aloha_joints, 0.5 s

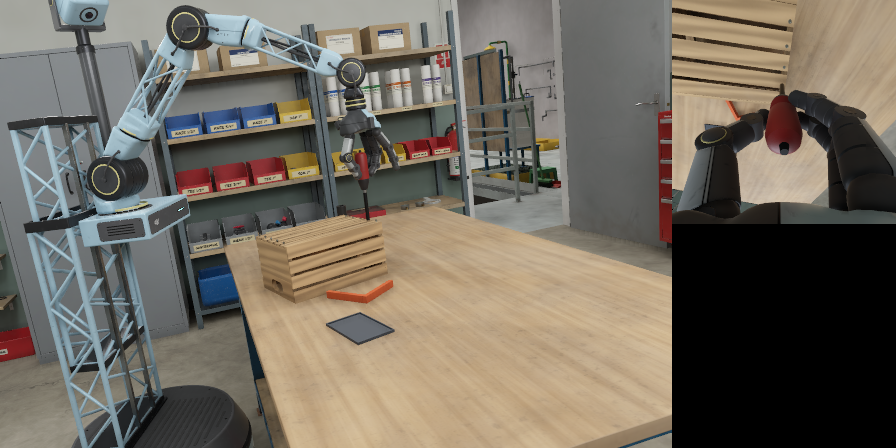R joints 7 35 8 83 -4 61 -38, 810 -18 1072, 1 2 -100, 77 64 2, 26, tips 0 -27 175, 30 14 177, 0 22 178, -30 95 176. Torso joints 506. Base. Camera 860 -1593 1250, -10 97 -20, 99 7 -13
[0.124, 0.615, 0.142, 1.456, -0.073, 1.063, -0.662, 0.17, 0.000, -0.027, 0.175, 0.030, 0.014, 0.177, 0.000, 0.022, 0.178, -0.030, 0.095, 0.176, 0.506, 0.000, 0.000, 0.000]

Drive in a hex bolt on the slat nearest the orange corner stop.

[0.124, 0.605, 0.143, 1.450, -0.072, 1.079, -0.662, 0.07, 0.000, -0.006, 0.167, 0.030, -0.004, 0.170, 0.000, 0.004, 0.171, -0.030, 0.096, 0.176, 0.505, 0.000, 0.000, 0.000]
